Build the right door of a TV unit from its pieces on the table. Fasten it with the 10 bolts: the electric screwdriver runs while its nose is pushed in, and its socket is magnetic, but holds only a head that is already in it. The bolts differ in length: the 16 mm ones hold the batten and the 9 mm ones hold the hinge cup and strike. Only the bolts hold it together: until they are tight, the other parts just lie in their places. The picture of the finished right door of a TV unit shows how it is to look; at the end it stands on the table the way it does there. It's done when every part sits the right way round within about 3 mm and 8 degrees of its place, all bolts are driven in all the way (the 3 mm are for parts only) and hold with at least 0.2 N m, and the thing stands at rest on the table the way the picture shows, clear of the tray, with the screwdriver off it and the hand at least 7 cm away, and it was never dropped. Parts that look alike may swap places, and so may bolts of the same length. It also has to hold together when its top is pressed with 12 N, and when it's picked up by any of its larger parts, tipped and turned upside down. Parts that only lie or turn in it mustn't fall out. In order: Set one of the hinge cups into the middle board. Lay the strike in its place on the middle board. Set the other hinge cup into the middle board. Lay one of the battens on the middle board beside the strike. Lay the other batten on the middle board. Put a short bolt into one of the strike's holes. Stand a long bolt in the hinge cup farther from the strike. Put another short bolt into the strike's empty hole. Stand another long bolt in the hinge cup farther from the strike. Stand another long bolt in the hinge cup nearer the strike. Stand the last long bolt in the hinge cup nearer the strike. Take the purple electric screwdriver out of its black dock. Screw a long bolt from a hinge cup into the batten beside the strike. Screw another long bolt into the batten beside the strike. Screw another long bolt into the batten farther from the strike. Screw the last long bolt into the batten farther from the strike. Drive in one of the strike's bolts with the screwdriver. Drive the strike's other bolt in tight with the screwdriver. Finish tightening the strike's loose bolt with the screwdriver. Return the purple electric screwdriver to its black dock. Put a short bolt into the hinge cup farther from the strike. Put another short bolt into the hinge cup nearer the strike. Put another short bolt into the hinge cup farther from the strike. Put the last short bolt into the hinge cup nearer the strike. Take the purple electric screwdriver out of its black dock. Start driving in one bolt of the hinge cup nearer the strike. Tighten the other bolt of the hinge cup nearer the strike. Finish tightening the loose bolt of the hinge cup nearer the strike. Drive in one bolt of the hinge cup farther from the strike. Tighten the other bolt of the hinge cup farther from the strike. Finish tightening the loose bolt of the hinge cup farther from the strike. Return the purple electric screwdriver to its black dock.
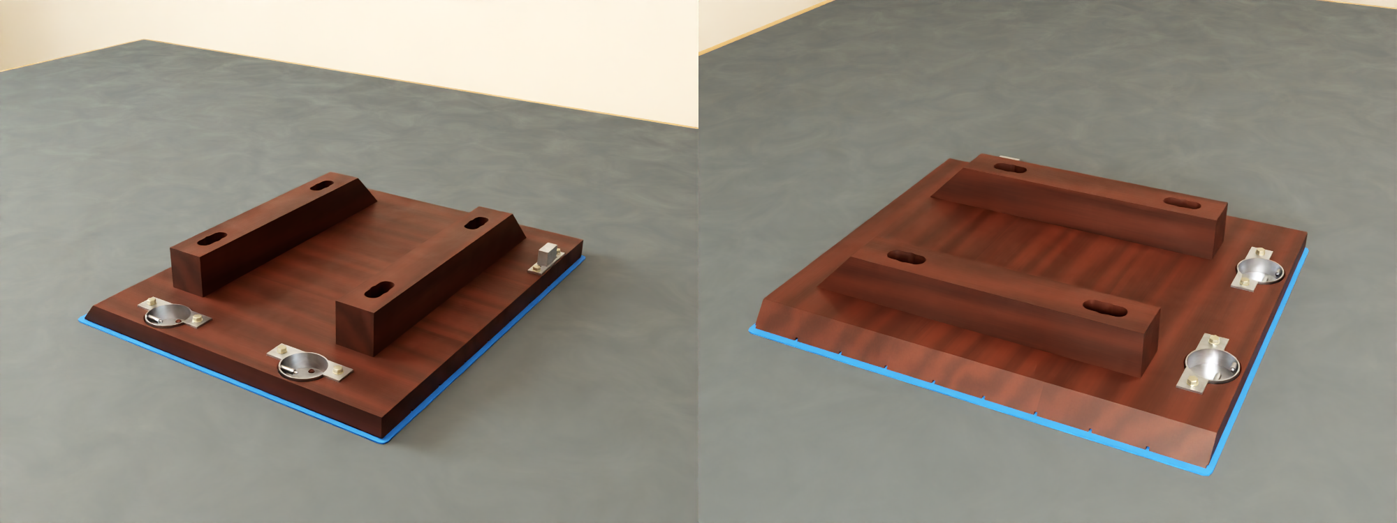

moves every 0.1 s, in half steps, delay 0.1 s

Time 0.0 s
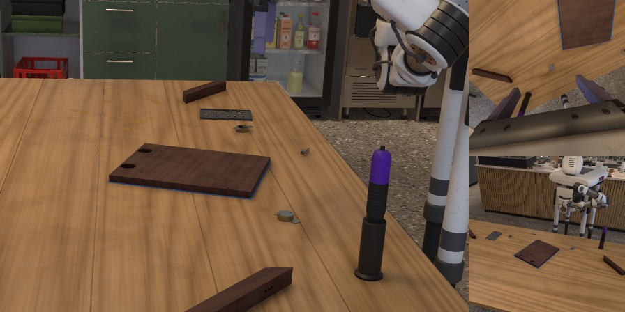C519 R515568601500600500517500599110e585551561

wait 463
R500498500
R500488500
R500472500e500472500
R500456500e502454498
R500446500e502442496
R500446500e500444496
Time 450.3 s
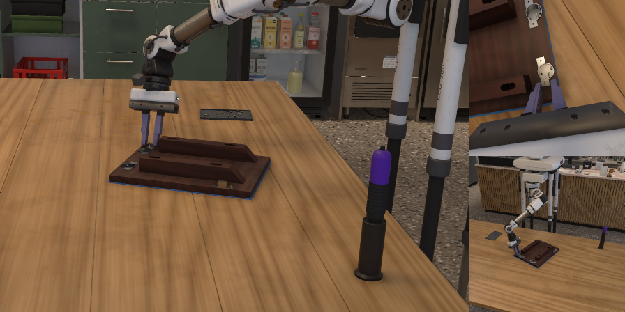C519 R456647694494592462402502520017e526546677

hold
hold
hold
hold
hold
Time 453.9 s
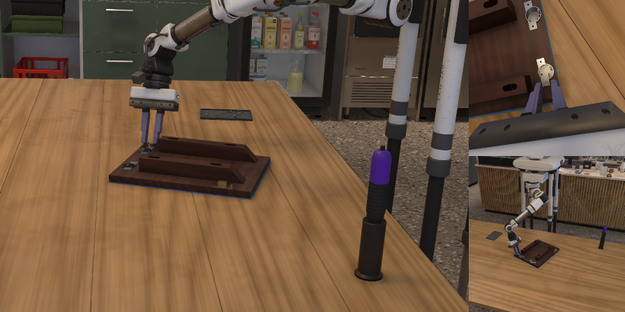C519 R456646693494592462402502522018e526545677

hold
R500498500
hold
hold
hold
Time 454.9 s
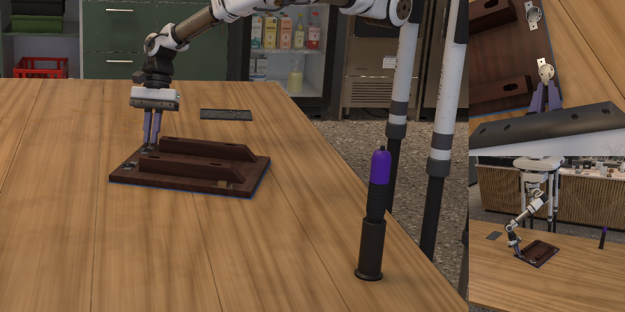C519 R456645693494592462402502522008e527545677

hold
hold
R500500500500500500510
hold
hold
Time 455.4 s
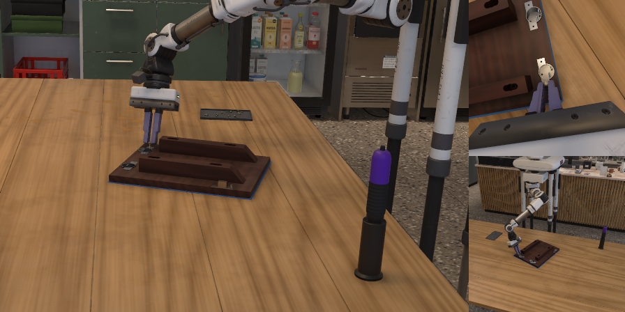C519 R456645693494592462402502522008e527545677

hold
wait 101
R500494502
R502480504
R506472516506504500512
R513474536514510498500
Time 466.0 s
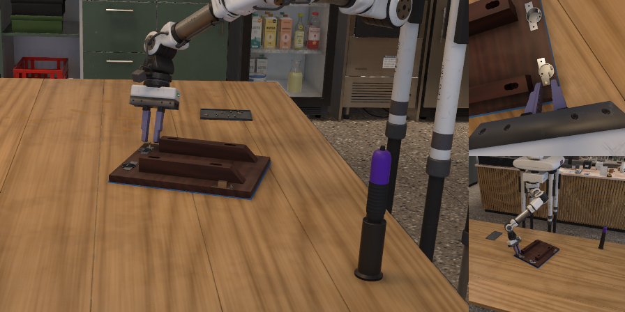C519 R456644694494592462402502522018e527544677

R517484554522516494500
R521494566528518491500
R523502570530520491500
R523502570530522489500
R523502568530522487500
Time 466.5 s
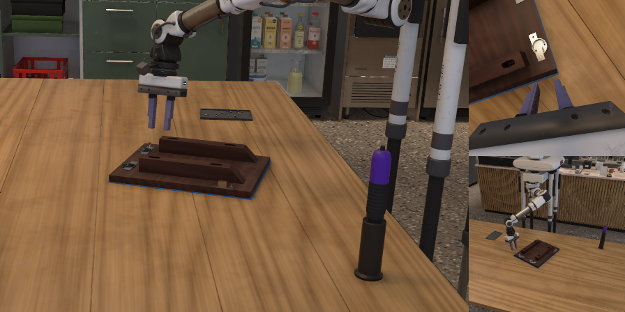C519 R461640707495598482406502535030e531543672

R525502567530522487500
R527504569530522485500
R528502571528522483500
R528502571526520483500
R528502571526520483500
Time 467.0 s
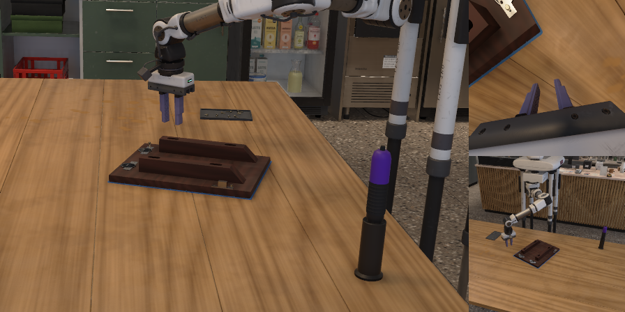C519 R467641725506600508416501553030e531551670

R525500569526522481500
R523500570526522479500
R523500570526522479500
R523504568524520479500
R523504568522520478500
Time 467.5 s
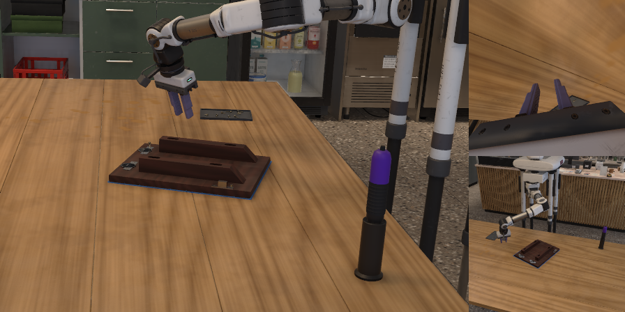C519 R474641744526593527428501569030e527561674

R523506568519522476500
R525506567519522476500
R525506567519522476500
R527504567519522476500
R527502567517522474500
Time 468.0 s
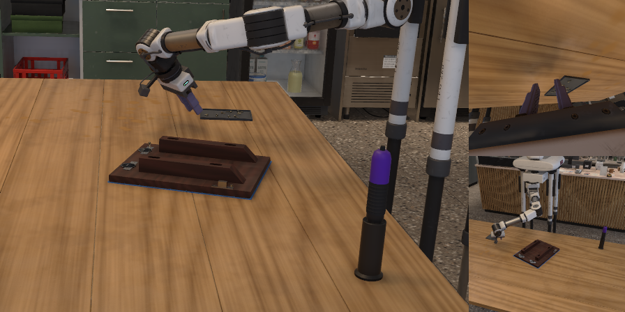C519 R480642761551579535443500582030e519573686

R527500567515520474500
R525500569515520474500
R525502567513520474500
R523504564511520474500
R519504554510518478500
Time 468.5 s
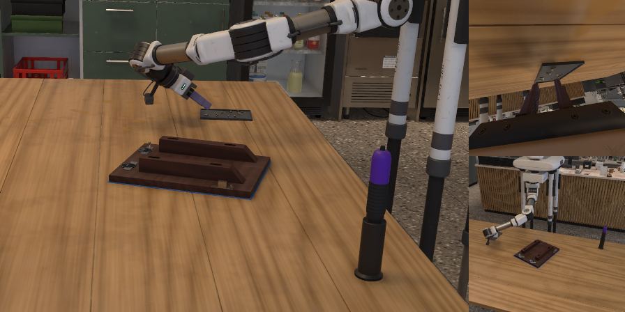C519 R487642779574559533459500591030e512583705

R515502540508512484500
R509500524504508490500
hold
hold
hold
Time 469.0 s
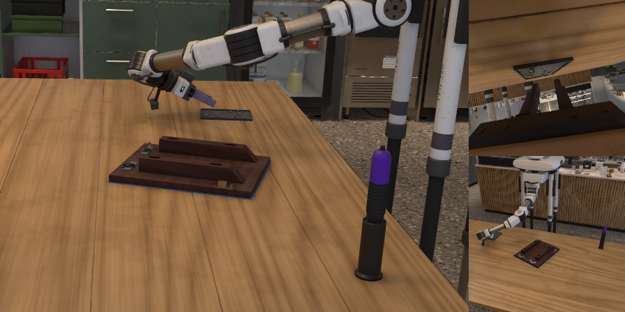C519 R491643788584547528469499595030e510588720

R500500500
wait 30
R500500500500500500490
R506506502500504500500
R514512506500508500483
R524520509500514500500
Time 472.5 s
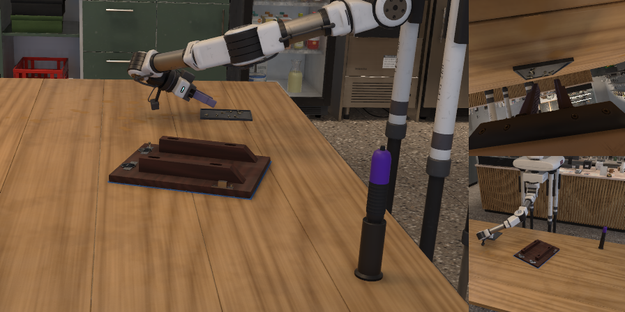C519 R491643788584547526471500596024e510588720

R530522511500516500500
R528520509500512500500
R520516506500506500500
R514512504
R510510502
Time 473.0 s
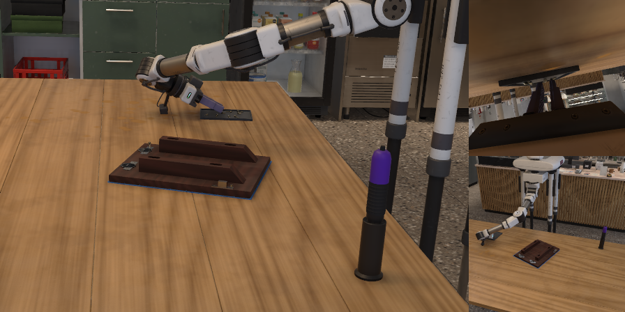C519 R498648790587547518480500598013e510590723

R506506500
hold
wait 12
R500500500500500500487
hold
hold
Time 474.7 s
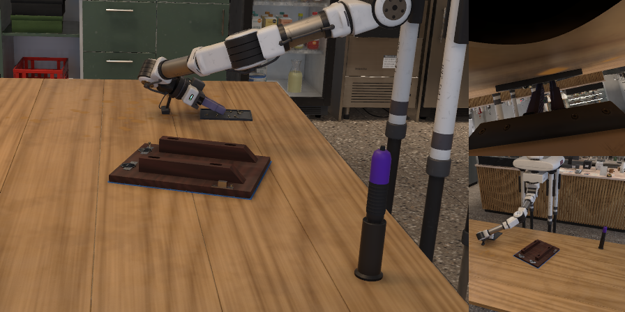C519 R499649790587547518480500598013e511591722

hold
hold
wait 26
R502492500e496488498
R502478500
R500456498
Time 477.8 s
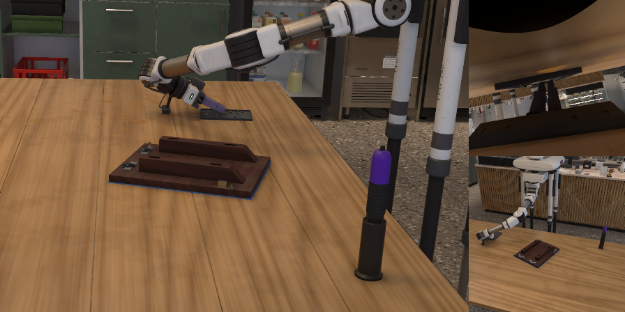C519 R499648790587547518480500598006e510590722

R498436500
R500432484498492504500
R499448454496480510500
R501468432496470514500
R500484426496466516500
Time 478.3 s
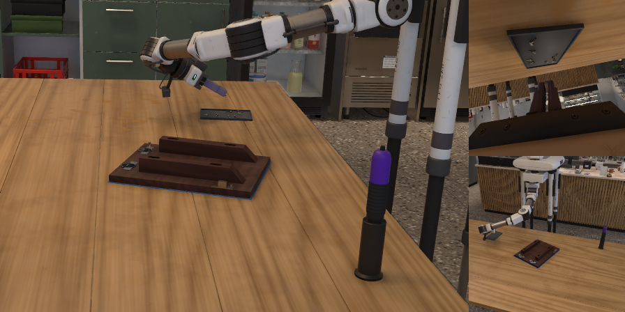C519 R499634784582552525471500596006e511583710

R500494426494466516500e547472383
R498496424492466516500
R498498422490466514500
R496502420490466514500
R496502422488466514500
